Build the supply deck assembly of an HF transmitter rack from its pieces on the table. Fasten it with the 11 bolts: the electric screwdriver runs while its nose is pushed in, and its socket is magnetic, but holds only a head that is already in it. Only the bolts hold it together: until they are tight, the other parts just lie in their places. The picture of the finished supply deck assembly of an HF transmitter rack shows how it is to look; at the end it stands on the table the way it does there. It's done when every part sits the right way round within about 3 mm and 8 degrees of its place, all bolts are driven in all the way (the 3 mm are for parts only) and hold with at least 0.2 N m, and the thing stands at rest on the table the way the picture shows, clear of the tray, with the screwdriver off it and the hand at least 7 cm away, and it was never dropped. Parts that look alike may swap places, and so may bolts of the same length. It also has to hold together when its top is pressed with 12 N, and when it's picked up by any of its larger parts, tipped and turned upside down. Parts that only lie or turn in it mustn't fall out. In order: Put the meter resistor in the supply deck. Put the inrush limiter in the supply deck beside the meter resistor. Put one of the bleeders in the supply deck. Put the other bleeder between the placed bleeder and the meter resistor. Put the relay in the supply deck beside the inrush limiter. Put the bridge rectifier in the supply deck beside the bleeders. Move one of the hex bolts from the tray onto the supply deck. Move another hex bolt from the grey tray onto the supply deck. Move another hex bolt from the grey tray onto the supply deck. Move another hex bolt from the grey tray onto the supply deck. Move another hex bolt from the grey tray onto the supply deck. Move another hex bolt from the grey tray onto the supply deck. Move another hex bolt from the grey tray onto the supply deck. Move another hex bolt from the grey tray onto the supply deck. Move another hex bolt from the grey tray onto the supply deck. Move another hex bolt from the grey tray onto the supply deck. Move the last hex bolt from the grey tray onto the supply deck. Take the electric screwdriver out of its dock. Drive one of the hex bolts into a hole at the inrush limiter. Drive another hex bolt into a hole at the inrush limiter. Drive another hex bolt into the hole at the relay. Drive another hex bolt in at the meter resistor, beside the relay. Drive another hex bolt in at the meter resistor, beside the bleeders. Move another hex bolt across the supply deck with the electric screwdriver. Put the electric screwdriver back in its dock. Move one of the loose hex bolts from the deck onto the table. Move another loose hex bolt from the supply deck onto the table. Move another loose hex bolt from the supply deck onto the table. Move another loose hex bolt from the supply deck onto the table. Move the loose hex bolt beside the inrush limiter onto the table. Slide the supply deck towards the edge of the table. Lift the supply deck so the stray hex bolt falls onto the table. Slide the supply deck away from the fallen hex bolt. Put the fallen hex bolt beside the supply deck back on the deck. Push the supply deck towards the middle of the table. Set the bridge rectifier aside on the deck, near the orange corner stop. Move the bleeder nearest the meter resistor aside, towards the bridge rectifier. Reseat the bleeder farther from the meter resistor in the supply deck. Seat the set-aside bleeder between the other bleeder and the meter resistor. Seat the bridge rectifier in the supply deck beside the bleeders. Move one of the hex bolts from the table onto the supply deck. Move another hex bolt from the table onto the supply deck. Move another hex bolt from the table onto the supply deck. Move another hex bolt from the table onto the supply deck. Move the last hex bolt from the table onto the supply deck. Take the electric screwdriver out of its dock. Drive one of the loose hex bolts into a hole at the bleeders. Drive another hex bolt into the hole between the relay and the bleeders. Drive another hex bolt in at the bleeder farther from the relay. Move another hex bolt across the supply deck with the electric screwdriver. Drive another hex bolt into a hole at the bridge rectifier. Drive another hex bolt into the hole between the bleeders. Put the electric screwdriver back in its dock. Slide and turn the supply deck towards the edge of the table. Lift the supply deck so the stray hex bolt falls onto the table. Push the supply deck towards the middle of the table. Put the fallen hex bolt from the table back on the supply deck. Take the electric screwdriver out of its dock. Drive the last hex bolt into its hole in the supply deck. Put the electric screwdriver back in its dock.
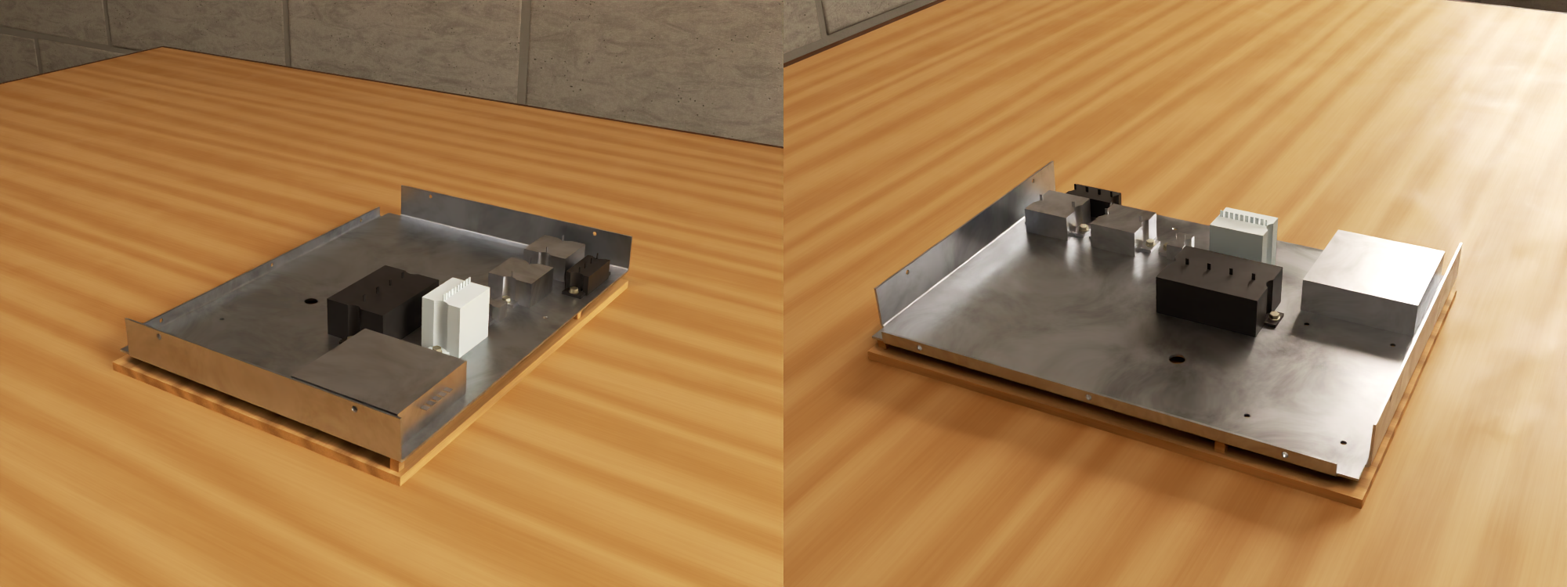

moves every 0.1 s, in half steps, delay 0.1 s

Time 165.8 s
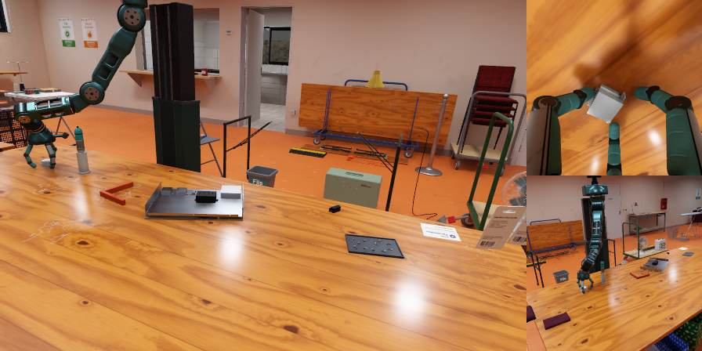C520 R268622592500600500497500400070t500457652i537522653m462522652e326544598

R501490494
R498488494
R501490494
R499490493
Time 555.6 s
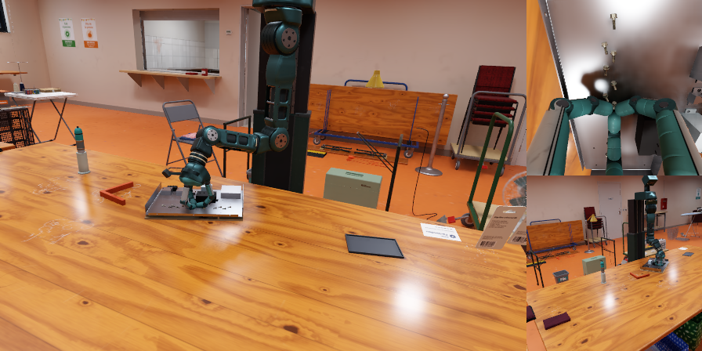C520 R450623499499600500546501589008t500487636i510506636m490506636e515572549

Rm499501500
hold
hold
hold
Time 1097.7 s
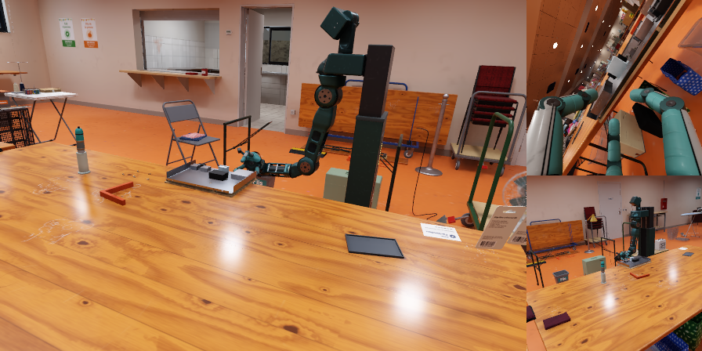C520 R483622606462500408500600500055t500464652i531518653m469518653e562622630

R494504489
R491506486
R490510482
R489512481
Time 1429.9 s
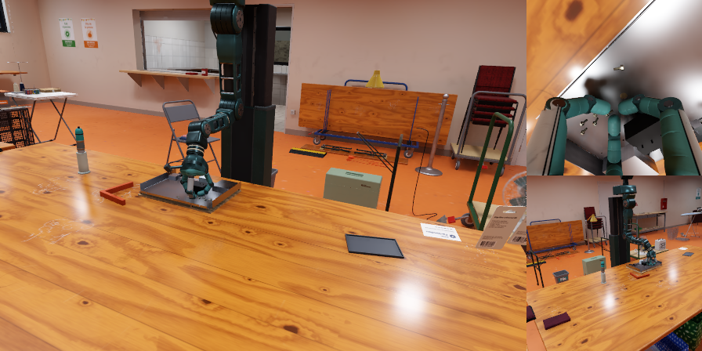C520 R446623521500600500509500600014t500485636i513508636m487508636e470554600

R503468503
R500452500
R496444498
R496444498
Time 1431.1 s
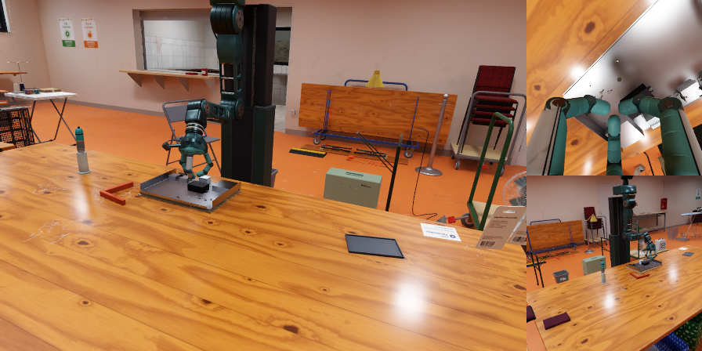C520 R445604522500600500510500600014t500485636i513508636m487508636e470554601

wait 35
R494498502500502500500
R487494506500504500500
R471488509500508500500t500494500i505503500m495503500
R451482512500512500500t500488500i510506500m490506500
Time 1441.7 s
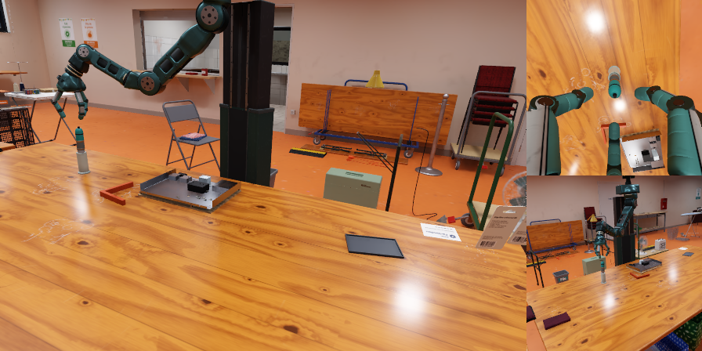C520 R315564580499600500594500535070t500456651i537521651m463522651e393530583

R502510499
R503516497501500502500
R506524498503500503500
R507536496504500505500
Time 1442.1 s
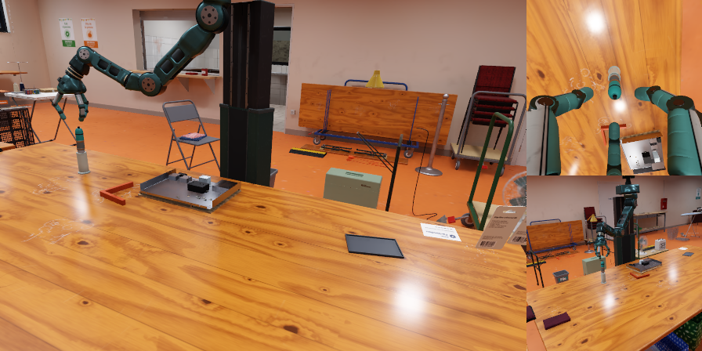C520 R315567580499600501594501535070t500456651i537521651m463522651e394531582

R507546496502500506500
R506554498
R504560499
R503564500
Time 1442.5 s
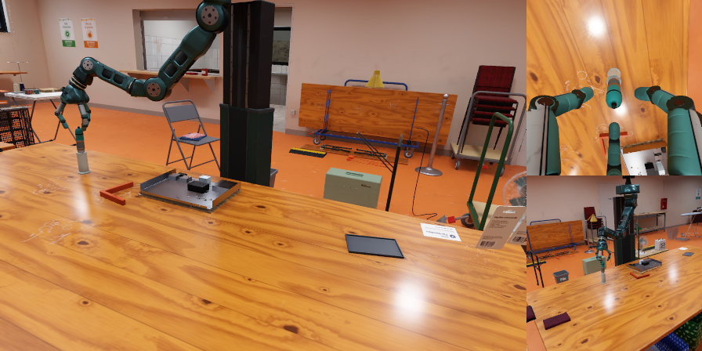C520 R317577579496600502594503535070t500456651i537521651m463522651e399535582

R500564500
R498562501
R498558501
R498548501
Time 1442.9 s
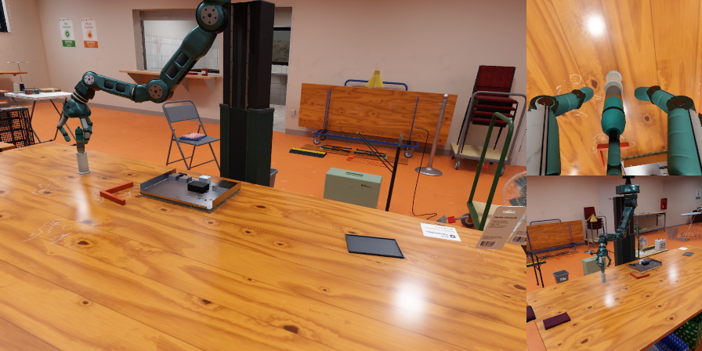C520 R317590580496600502594503535070t500456651i537521651m463522651e401537581

R498538501
R497528500
R498520501501500502500
R499514498
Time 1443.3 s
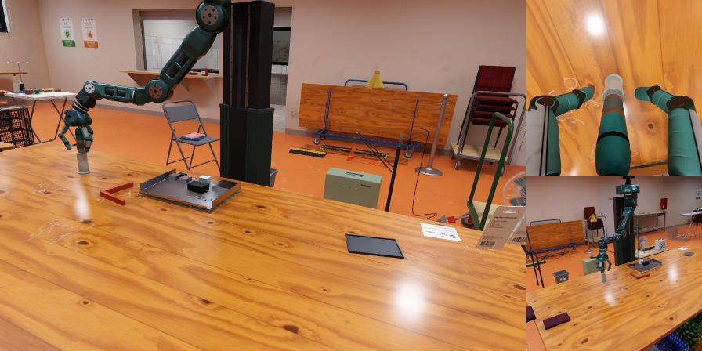C520 R316598580496600502594503535070t500456651i537521651m463522651e401537582

R499512498
R499508498
R500506500
hold
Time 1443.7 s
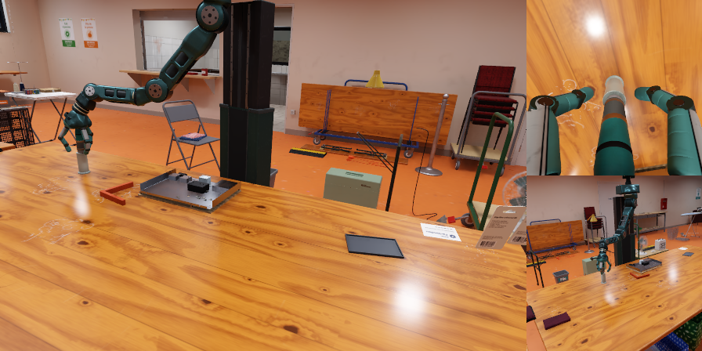C520 R316600580495600503593504535070t500456651i537521651m463522651e400536581

hold
Rt500503496i498499496m502499496
Rt500507491i493496489m507496489
Rt500510487i492495486m508495486
Rt500508495i497498499m503498499
Rt500508498i490494498m510494498
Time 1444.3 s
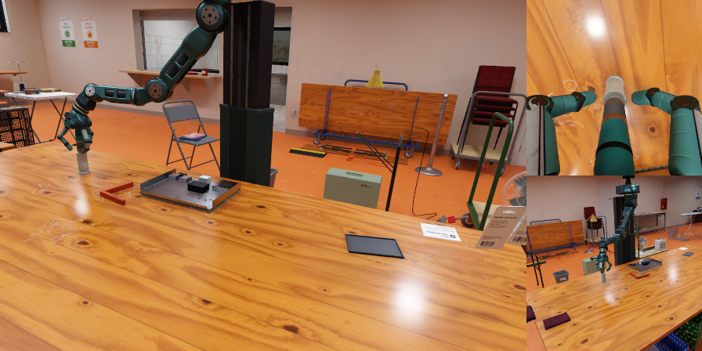C520 R316600580495600503593504535054t500464642i530517641m470517641e400536581

Rt500513496i482490493m518490493
Rt500516491i477487485m523487485
Rt500493501i506503497m494503497
Rt500489500i512507499m487508500
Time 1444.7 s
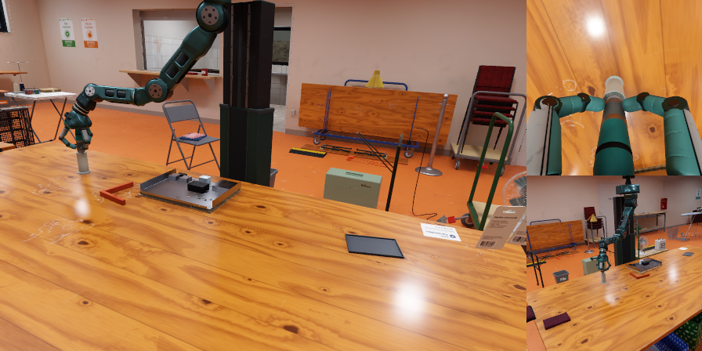C520 R316600580495600503593503535025t500478637i518510637m484510636e400536581

Rt500488500i513508499m486508500
Rt500497499i506504500m494504500
Rt500500499i501500500m499501500
Rt500503499i496498500m504498500
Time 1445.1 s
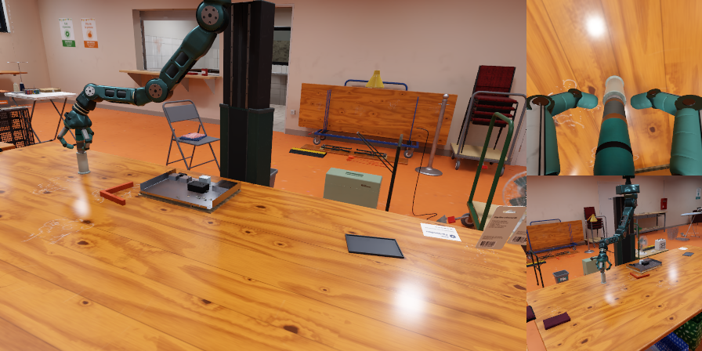C520 R316600580495600503593504535052t500466637i530517636m471517636e400536581

Rt500505499i494497500m506497500
Rt500505500
Ri496498500m503498500
Rt500502500
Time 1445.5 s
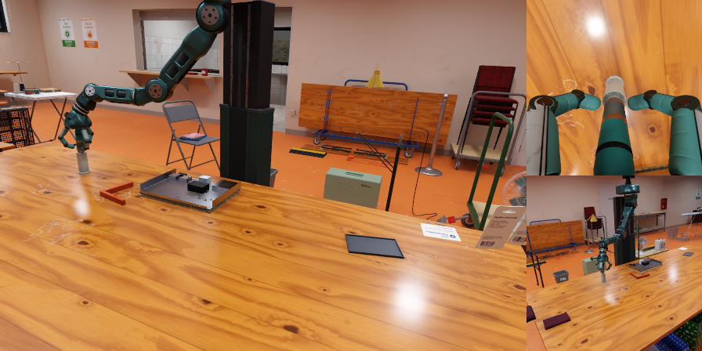C520 R316600580495600503593504535041t500471636i525514636m475514636e400536581

Rt500502499m501499499
Rt500505498i496498497m505497497
Rt500509496i490494494m511494494
Rt500514493i483490489m517490489
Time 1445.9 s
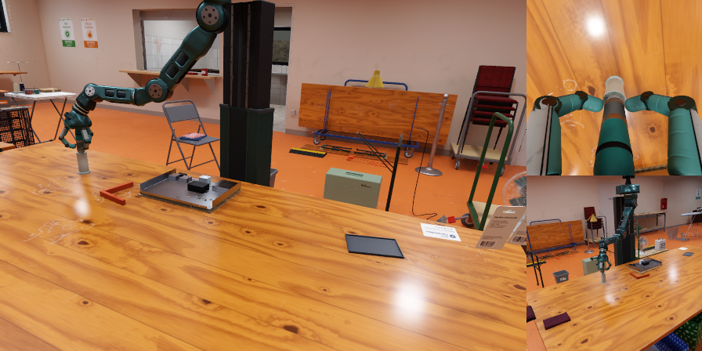C520 R316600580495600503593504535032t500476635i521512634m479512634e400536581

Rt500513493i484491489m516491489
Rm514492491
Ri484491489
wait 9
R503504500
R503498500
R502490499
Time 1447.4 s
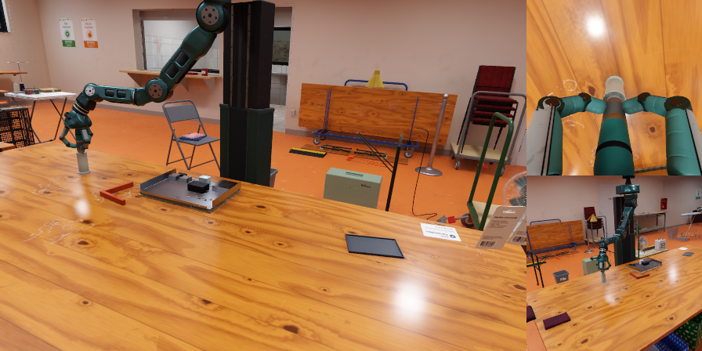C520 R316599580495600503593504535025t500479634i519511634m483510633e401536581

R500476500
R501460502
R503444503
R501438502
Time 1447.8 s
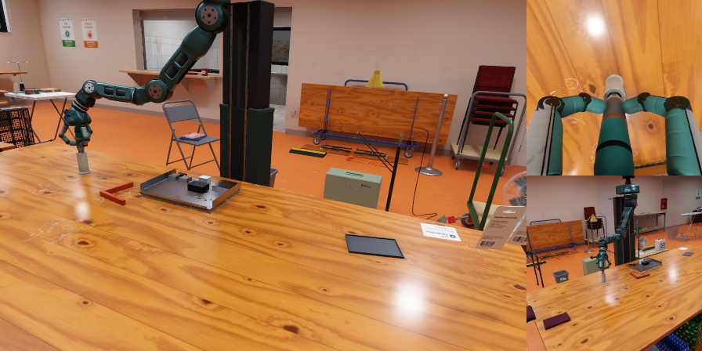C520 R316595580496600503593503535025t500479635i518511634m483510634e401537581

R500438500
R502438499
R503436497
R503436495
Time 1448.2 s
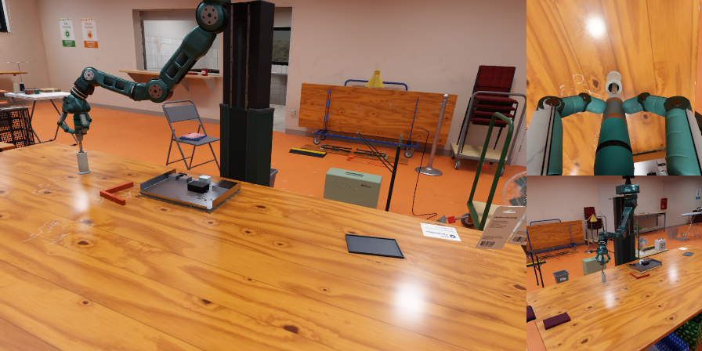C520 R316583580495600503594503535025t500479635i518511634m483510634e401536582

R502444496
R500456497
R500472500
R502486499
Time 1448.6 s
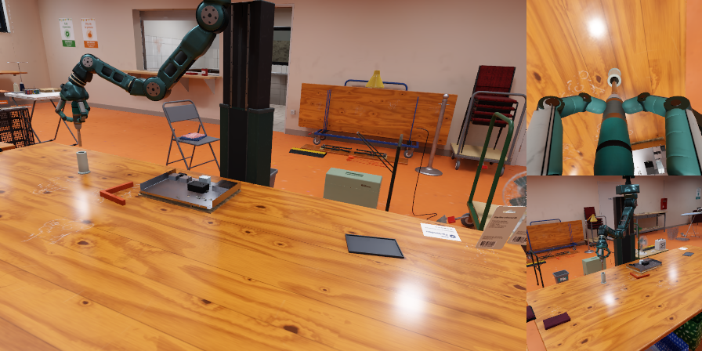C520 R317571579495600503593503535025t500479635i518511634m483510633e398535581

R502492499
Ri484490487
R500498500
hold
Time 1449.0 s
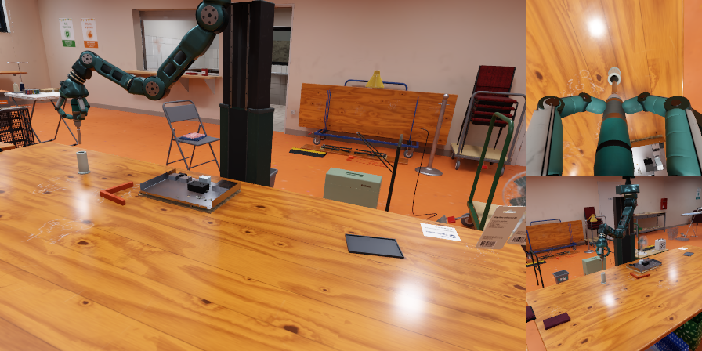C520 R317569579496600503594503535025t500479635i518511634m483510633e398534581

hold
Ri484490487
Ri484490487
Ri484490487
Ri484490487
Ri484490487
Ri484490487
Ri484490487
Ri484490487
Ri484490487
Ri484490487
Ri484490487
Ri484490487
Ri484490487m514493490
Ri484490487
Ri484490487
Ri484490487
Ri484490487m514493490
Ri484490487m514493490
Ri484490487m514493490
Ri484490487m514493490
Ri484490487m514493490
Ri484490487m514493490
Ri484490487m514493490
Ri484490487m514493490
Ri484490487m514493490
Ri484490487m514493490
Ri484490487m514493490
Ri484490487m514493490
Ri484490487m514493490
Ri484490487m514493490
Ri485490487m514493490
Ri485490487m514493490
R502498499i485489487m514493490
R511498494500498500500i485489487m514493490
R523500484500492500500i485489487m514493490
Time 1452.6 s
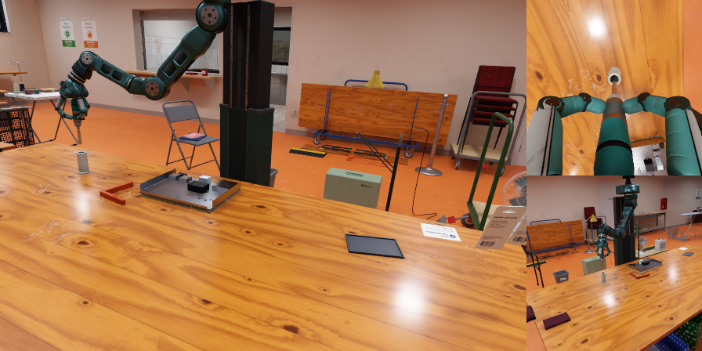C520 R317570579496600503593503535025t500479635i518511634m483510633e398534581

R538502474500484500500i485489487m514493490
R553504464500478500500i485489487m514493490
R573504453502474499500i485489487m514493490
R586504444500470497500i485489487m514493490
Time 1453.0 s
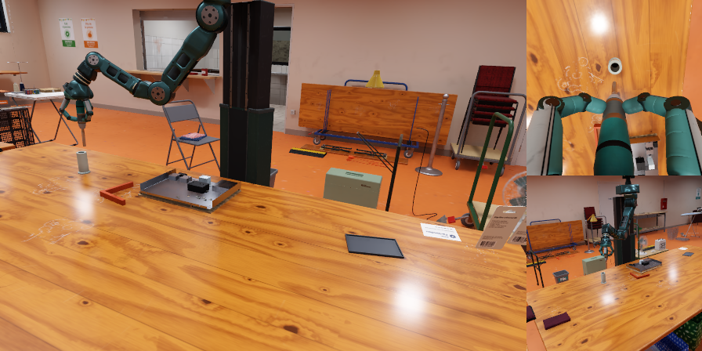C520 R326570573495600502588503547025t500479635i518511634m483510633e403539580

R591506440500466497500i485489487m514493490
R591506437499464498500i485489487m514493490
R591506435500466497500i485489487m514493490
R588506434500466497500i485489487m514493490
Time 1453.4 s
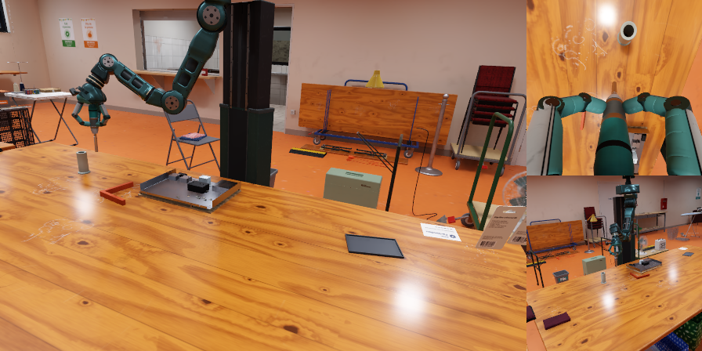C520 R345572560495600501574503567025t500479635i518511634m483510633e416546576

R586506434500466497500i485489487m514493490
R586506434500466497500i485489487m514493490
R587506436500466497500i485489487m514493490
R588506437499466498500i485489487m514493490
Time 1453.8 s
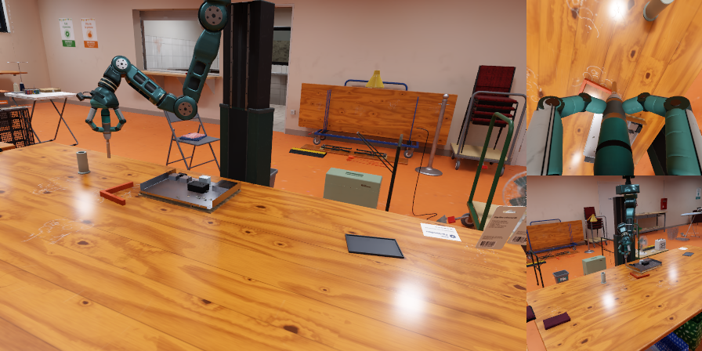C520 R363573546496600501556501583025t500479635i518511634m483510633e428551573

R590506436499464498500i485489487m514493490
R588504434500464497500i485489487m514493490
R587506436500466497500i485489487m514493490
R587508436499466498500i485489487m514493490
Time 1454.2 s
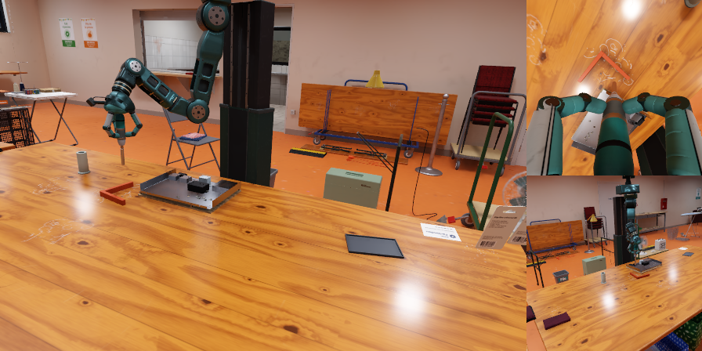C520 R381574532496600501533501594025t500479635i518511634m483510633e438553572

R588508434499466498500i485489486m514493490
R591504435500466497500i485489486m514493490
R590502436500466497500i485489487m514493491
R588502440500466497500i485489487m514493491
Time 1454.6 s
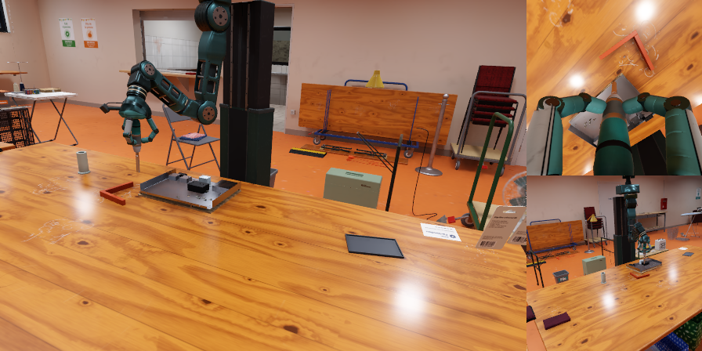C520 R400576518497600500508500600024t500479635i518511634m483510633e445554572

R585502440499466498500i485489487m514493490
R584500438499466498500i485489487m514493490
R586504434500466497500i485489487m514493490
R586506431499466496500i485489487m514493490
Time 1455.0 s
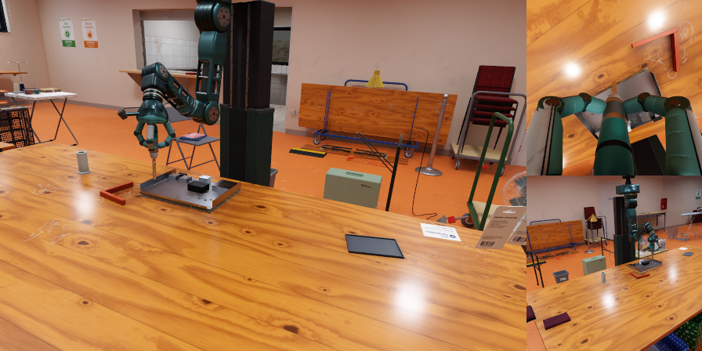C520 R418577505497600500483499599024t500479635i518511634m483510634e447554570

R589508431497466497500i485489486m514493490
R590506433499466498500i485489486m514493490
R590504433499466498500i485489487m514493491
R588502434500466497500i485489487m514493491
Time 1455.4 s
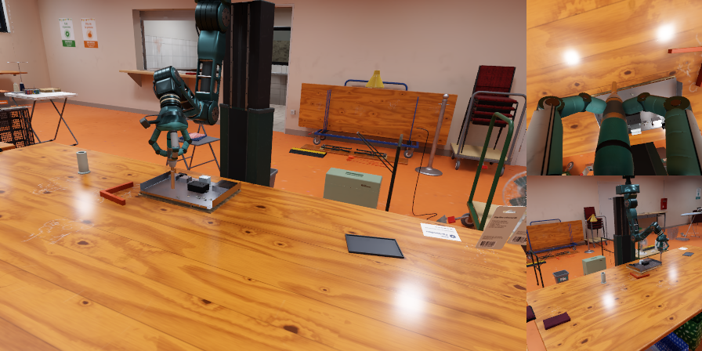C520 R437578491498600500459499591024t500479635i518511634m483510634e448554563

R588502434500466497500i485489487m514494491
R586504434499466498500i485489486m514494490
R584504432497466497500i485489486m514494490
R583502431499466496500i485489487m514494491
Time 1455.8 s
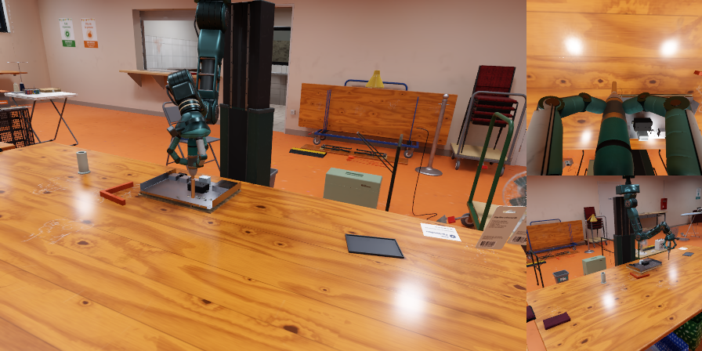C520 R456580478498600500438499578024t500479635i518511634m484510634e451551552

R580500431500468497500i485489487m513494491
R578502435499468498500i485489487m513494491
R569504445499472498500i485489487m513494491
R556504458499476498500i485489487m513494491
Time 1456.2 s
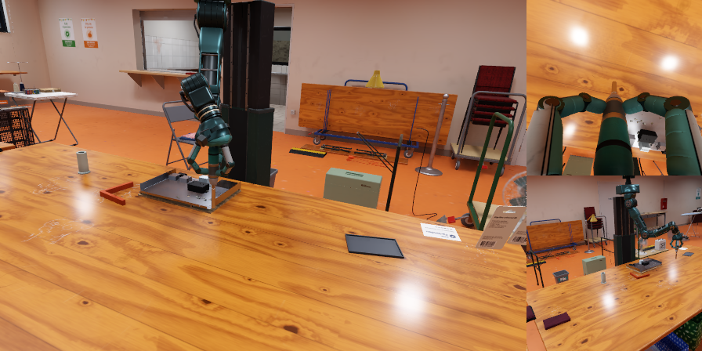C520 R473581464500600500421499561024t500479635i518511634m484509634e455545539

R541500471499484498500i485489487m513494491
R526498484499490498500i485489487m513494491
R512496493i485489487m513494491
Ri485489487m513494491
